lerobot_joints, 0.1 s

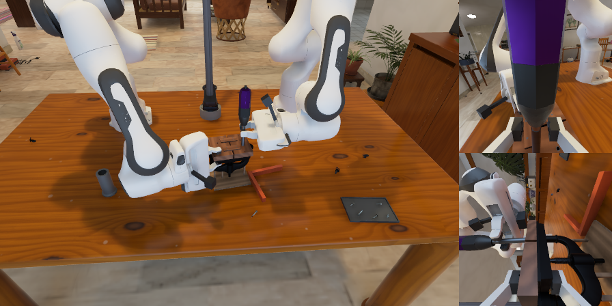R joints 2 40 19 117 79 81 -65, 474 17 133, -40 92 0, 0 0 -100, 34. L joints -15 13 23 148 94 81 14, 438 102 206, -3 -100 -4, -99 3 -11, 30. Camera 1118 3 669, -78 6 -63, 7 100 1
{"right_j1.pos": 2.5, "right_j2.pos": 40.5, "right_j3.pos": 19.2, "right_j4.pos": 117.5, "right_j5.pos": 79.4, "right_j6.pos": 80.9, "right_j7.pos": -65.0, "right_grip.pos": 42, "left_j1.pos": -14.7, "left_j2.pos": 12.7, "left_j3.pos": 23.3, "left_j4.pos": 147.6, "left_j5.pos": 93.7, "left_j6.pos": 81.2, "left_j7.pos": 14.1, "left_grip.pos": 37}

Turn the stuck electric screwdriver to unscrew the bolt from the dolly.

{"right_j1.pos": 2.6, "right_j2.pos": 40.5, "right_j3.pos": 19.3, "right_j4.pos": 117.5, "right_j5.pos": 79.4, "right_j6.pos": 81.0, "right_j7.pos": -64.8, "right_grip.pos": 1, "left_j1.pos": -14.0, "left_j2.pos": 17.1, "left_j3.pos": 22.1, "left_j4.pos": 139.9, "left_j5.pos": 78.8, "left_j6.pos": 84.4, "left_j7.pos": 19.0, "left_grip.pos": 37}
